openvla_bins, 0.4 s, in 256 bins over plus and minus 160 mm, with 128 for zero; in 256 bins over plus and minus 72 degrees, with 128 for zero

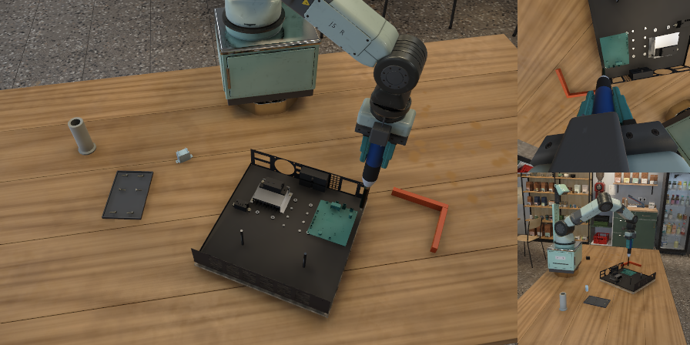R 233 -32 896, 2 64 77, -92 -30 27, 33. Camera 892, -2 -64 -76

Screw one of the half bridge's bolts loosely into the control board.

126 130 133 128 128 128 2
